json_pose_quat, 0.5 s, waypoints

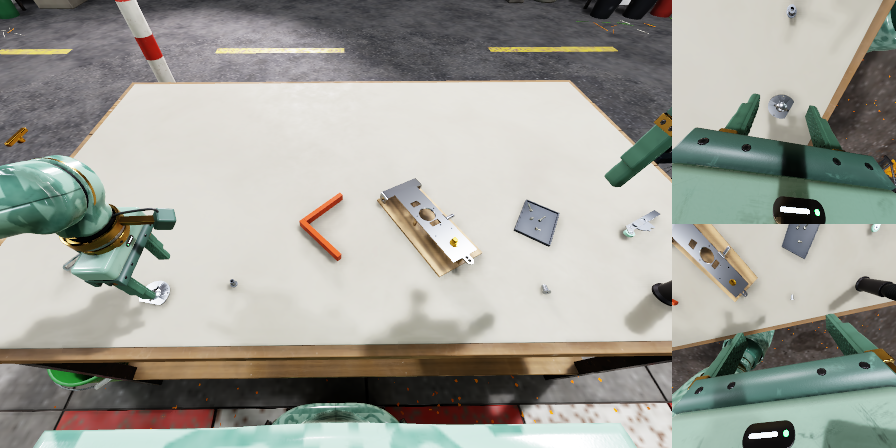R 401 -404 299, 0 0 -100, 0 -100 0, 110. L 377 319 90, 0 0 -100, -100 -2 0, 65. Base. Camera 171 -1 525, 58 -1 -81, -1 -100 0
{"right": {"position": [0.401, -0.404, 0.299], "rotation": [0.001, 1.000, 0.001, 0.000], "gripper": 0.110}, "left": {"position": [0.377, 0.319, 0.090], "rotation": [0.003, 0.713, -0.702, 0.000], "gripper": 0.065}, "base": [0.000, 0.000, 0.000]}

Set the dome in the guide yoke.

{"right": {"position": [0.401, -0.405, 0.299]}, "left": {"position": [0.379, 0.360, 0.060], "rotation": [0.003, 0.639, -0.769, 0.002]}}
